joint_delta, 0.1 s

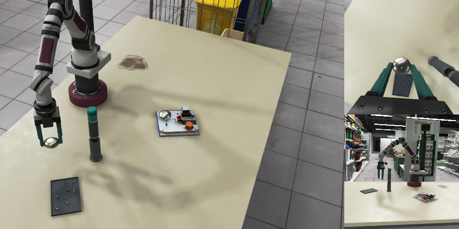R joints 75 33 100 -15 54 -39, 104 -405 874, 0 -2 -100, 77 64 -1, 51. Camera 786 -1160 1820, -24 73 -64, 93 36 7

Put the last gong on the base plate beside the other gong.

R464419564495530524490
